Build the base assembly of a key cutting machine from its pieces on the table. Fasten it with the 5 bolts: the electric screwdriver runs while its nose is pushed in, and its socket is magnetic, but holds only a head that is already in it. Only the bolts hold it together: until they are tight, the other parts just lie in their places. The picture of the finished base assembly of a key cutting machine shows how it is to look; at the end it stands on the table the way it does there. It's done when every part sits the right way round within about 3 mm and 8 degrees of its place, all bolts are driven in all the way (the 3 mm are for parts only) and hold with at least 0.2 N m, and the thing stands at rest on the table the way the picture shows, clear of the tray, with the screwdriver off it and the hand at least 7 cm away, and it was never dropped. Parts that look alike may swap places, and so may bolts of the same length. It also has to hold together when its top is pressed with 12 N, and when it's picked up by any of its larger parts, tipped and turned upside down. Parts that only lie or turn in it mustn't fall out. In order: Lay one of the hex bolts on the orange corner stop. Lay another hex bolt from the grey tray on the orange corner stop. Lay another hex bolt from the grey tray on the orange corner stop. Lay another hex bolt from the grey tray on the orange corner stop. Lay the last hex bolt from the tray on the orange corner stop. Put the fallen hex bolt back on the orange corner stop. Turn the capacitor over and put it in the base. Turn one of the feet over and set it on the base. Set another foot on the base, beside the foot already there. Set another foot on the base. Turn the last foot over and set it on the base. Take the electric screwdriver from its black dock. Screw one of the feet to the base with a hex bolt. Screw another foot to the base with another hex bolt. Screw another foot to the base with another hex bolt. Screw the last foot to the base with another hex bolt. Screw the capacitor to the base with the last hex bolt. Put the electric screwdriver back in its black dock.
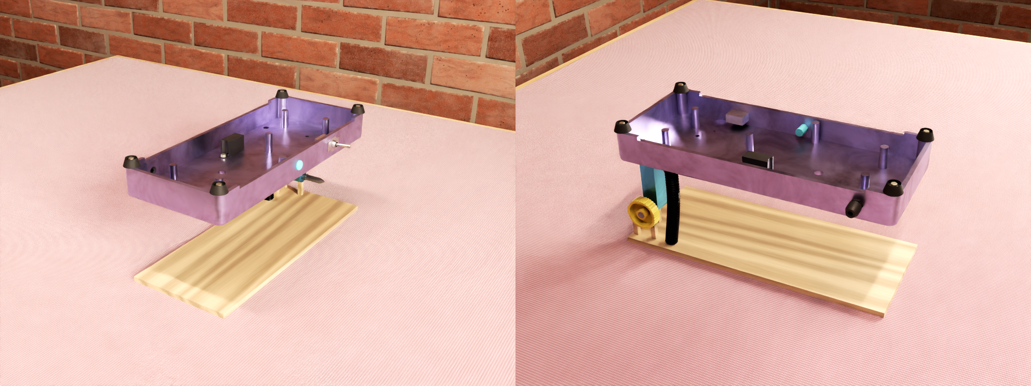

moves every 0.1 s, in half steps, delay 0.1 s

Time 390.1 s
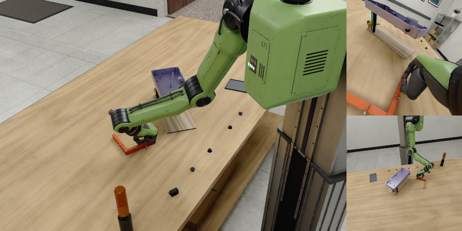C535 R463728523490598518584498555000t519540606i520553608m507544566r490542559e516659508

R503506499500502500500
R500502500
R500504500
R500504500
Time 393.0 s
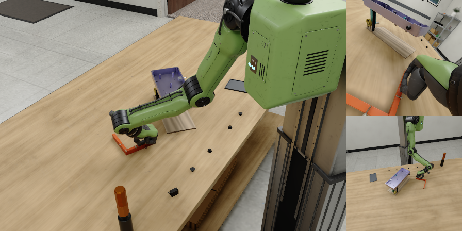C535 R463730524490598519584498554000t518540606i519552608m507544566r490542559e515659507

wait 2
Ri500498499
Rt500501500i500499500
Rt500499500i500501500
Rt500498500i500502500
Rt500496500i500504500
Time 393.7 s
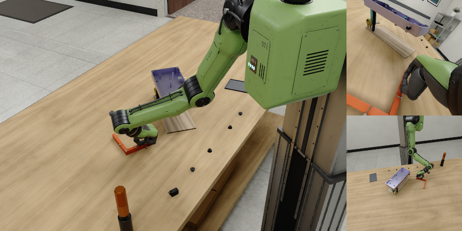C535 R463730524490598519584498554000t518539606i519553607m507544566r490542559e515659507

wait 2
Rt500498501
Rt500498501i499502501
hold
Rt500498501
Rt500498501
Rt500498501
hold
Ri500501501
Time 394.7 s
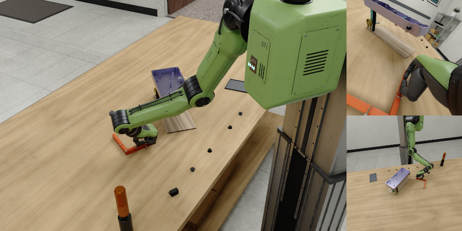C535 R463730524490598519584498554000t518535606i519557608m507544566r490542559e515659507

hold
hold
hold
Ri500501501
hold
hold
Rt500499501
hold
hold
hold
hold
hold
hold
hold
hold
hold
hold
hold
hold
hold
Rt499499502
Ri500500501
hold
Rt499499501
hold
hold
hold
hold
Ri500500499
hold
hold
hold
hold
hold
hold
hold
Rt500498501
hold
hold
hold
hold
hold
hold
hold
hold
hold
hold
hold
hold
Rt500499501
hold
hold
hold
hold
hold
Rt500500501
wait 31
Rt499500501
hold
hold
hold
hold
Rt500499501
hold
hold
hold
hold
hold
hold
hold
hold
hold
hold
hold
hold
Rt500499501
hold
hold
hold
hold
hold
hold
R501498503
R501496503
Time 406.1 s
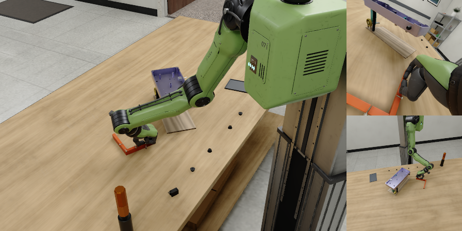C535 R463730524490598518584499554000t518536606i519556607m507544566r490542559e515659507

R499494502t500499501
R500494500500500500500t500501500i500502501m500500503r500499503
R500492500500498500500m500500505r500499505
R500490500t500500499m500500506r500499505
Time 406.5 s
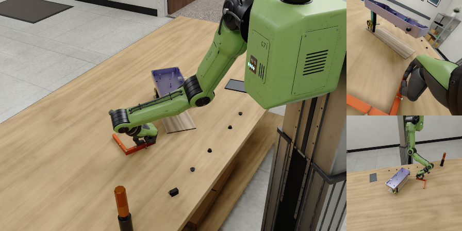C535 R463729524490598519584498554000t518536607i519558608m507544568r490541561e515659508

R500490500i499500500r500499504
R500490500500498500500m500500502
R501486498m500500501
R501482498500498500500
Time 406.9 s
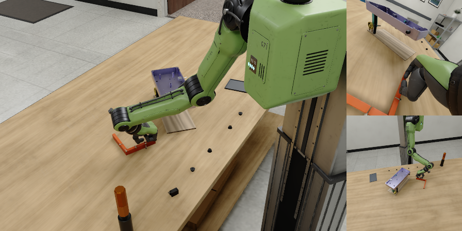C535 R463726524490598519583498556000t518536606i518558608m507544573r490540565e516659508

R502482501500498500500
R503482499500498500500
R501482496500496500500
R496480494499496504500
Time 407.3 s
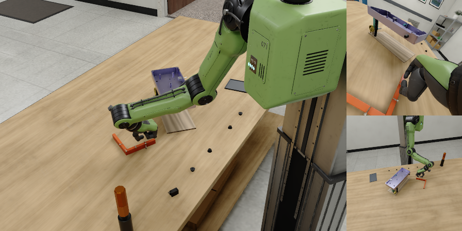C535 R463722524489598519582498557000t518536606i518558608m507543573r490540566e518659510

R490480492499496508500
R489486494500496506500
hold
hold
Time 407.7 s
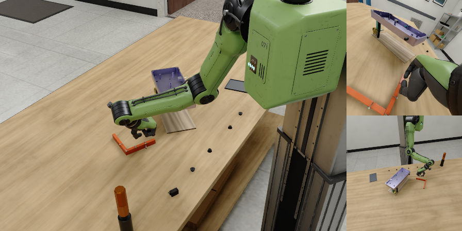C535 R461719522485597518580501560000t518536606i518558608m507543573r490540566e519659511

hold
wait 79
Rt500498503i499503504
Rt500488513i497515514
Rt500471518i496533516
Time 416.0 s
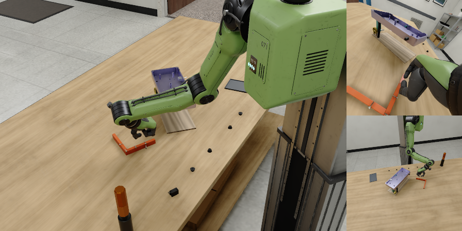C535 R461719522485597518580501560003t518534608i517561612m507544574r490540566e519659511

Rt499462513i497538509
Rt498469504i500529500
Rt497481498i501514498
Rt498491498
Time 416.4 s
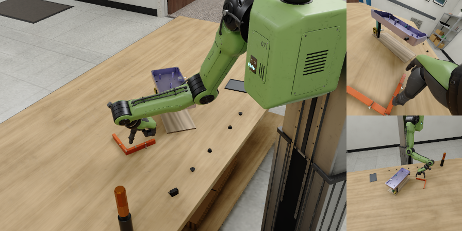C535 R461719522485597518580501560064t516494624i514603624m507544574r490540566e519659511

hold
hold
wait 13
R498498499500498500500t500510502i500489502
R489488496499494504500t500517502i500482502
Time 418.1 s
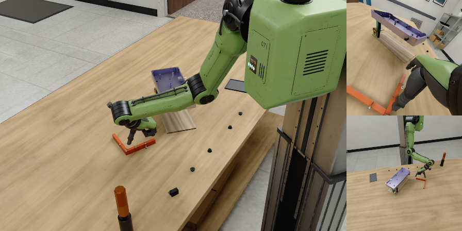C535 R461719522485597518580501560071t515488623i515605624m507544574r490540566e519659511

R481480493497488507500t500515501i500485501
R482484491493480506500t500511500i500489500
R485494488491474501500t500510500i500489500
R487498484490468498500t500513500i500489500
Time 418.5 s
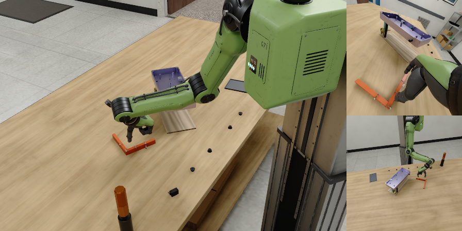C535 R457716520480597512572506569043t515506625i515585626m507544574r490540566e520659512

R489500483490466498500t500511500i500488500
R491502484491466497500t500509500i500488500
R494504483491466497500t500509500i500487500
R494504481491466497500t500510500i500494500
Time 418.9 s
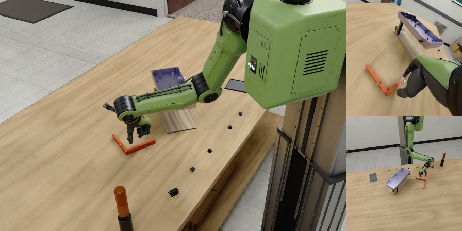C535 R455716516481598500553511584022t515520625i515569626m507544574r490540566e522659513

R496504482493466495500t500511500i500494500
R496502482493466495500t500504499i501492499
R496502482493464497500t501512496i503483495m500500498r500501498
R498502482494464498500t502520493i504479492m500500497r500500497
